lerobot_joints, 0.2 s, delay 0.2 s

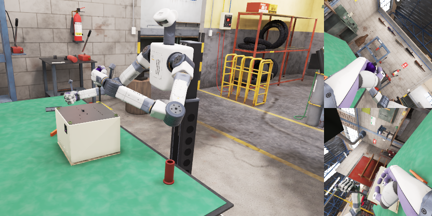R joints 35 23 -25 56 140 -74 0, 598 -124 197, -42 85 32, 90 44 1, 0, tips 18 36 106, 18 58 108, 6 43 74, -10 41 66, -21 39 59. L joints 38 43 -37 107 140 -41 18, 479 47 373, -49 -87 11, -87 48 -12, 0, tips 35 -64 103, 20 -37 69, 5 -36 69, -9 -32 64, -22 -30 62. Torso joints 679. Base. Camera 834 1456 655, -44 -84 -32, -89 45 5
{"right_j1.pos": 35.3, "right_j2.pos": 23.4, "right_j3.pos": -25.3, "right_j4.pos": 55.6, "right_j5.pos": 140.0, "right_j6.pos": -74.1, "right_j7.pos": 0.2, "right_grip.pos": 0, "right_thumb_x.pos": 17.6, "right_thumb_y.pos": 36.1, "right_thumb_z.pos": 106.3, "right_index_x.pos": 18.3, "right_index_y.pos": 58.0, "right_index_z.pos": 107.8, "right_middle_x.pos": 6.4, "right_middle_y.pos": 43.5, "right_middle_z.pos": 74.3, "right_ring_x.pos": -10.2, "right_ring_y.pos": 40.7, "right_ring_z.pos": 66.2, "right_little_x.pos": -21.2, "right_little_y.pos": 39.5, "right_little_z.pos": 59.5, "left_j1.pos": 38.3, "left_j2.pos": 43.2, "left_j3.pos": -36.6, "left_j4.pos": 106.7, "left_j5.pos": 139.8, "left_j6.pos": -41.5, "left_j7.pos": 17.6, "left_grip.pos": 0, "left_thumb_x.pos": 35.5, "left_thumb_y.pos": -63.5, "left_thumb_z.pos": 102.7, "left_index_x.pos": 19.8, "left_index_y.pos": -36.8, "left_index_z.pos": 68.9, "left_middle_x.pos": 5.4, "left_middle_y.pos": -35.7, "left_middle_z.pos": 68.6, "left_ring_x.pos": -9.2, "left_ring_y.pos": -31.8, "left_ring_z.pos": 64.4, "left_little_x.pos": -21.8, "left_little_y.pos": -30.1, "left_little_z.pos": 62.1, "t1.pos": 678.9, "forward.pos": 0.0, "left.pos": 0.0, "turn_left.pos": 0.0}

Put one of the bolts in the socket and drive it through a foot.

{"right_j1.pos": 35.3, "right_j2.pos": 23.4, "right_j3.pos": -25.3, "right_j4.pos": 55.7, "right_j5.pos": 140.0, "right_j6.pos": -74.1, "right_j7.pos": 0.2, "right_grip.pos": 0, "right_thumb_x.pos": 17.5, "right_thumb_y.pos": 36.5, "right_thumb_z.pos": 106.3, "right_index_x.pos": 18.3, "right_index_y.pos": 57.7, "right_index_z.pos": 107.7, "right_middle_x.pos": 6.3, "right_middle_y.pos": 43.5, "right_middle_z.pos": 74.7, "right_ring_x.pos": -10.2, "right_ring_y.pos": 40.7, "right_ring_z.pos": 66.2, "right_little_x.pos": -21.0, "right_little_y.pos": 39.5, "right_little_z.pos": 59.7, "left_j1.pos": 38.1, "left_j2.pos": 43.4, "left_j3.pos": -36.5, "left_j4.pos": 106.9, "left_j5.pos": 139.8, "left_j6.pos": -41.6, "left_j7.pos": 17.5, "left_grip.pos": 0, "left_thumb_x.pos": 33.9, "left_thumb_y.pos": -65.2, "left_thumb_z.pos": 102.0, "left_index_x.pos": 21.2, "left_index_y.pos": -44.7, "left_index_z.pos": 58.9, "left_middle_x.pos": 5.3, "left_middle_y.pos": -45.7, "left_middle_z.pos": 57.6, "left_ring_x.pos": -10.4, "left_ring_y.pos": -43.0, "left_ring_z.pos": 51.6, "left_little_x.pos": -22.5, "left_little_y.pos": -40.2, "left_little_z.pos": 47.0, "t1.pos": 679.0, "forward.pos": 0.0, "left.pos": 0.1, "turn_left.pos": 0.0}
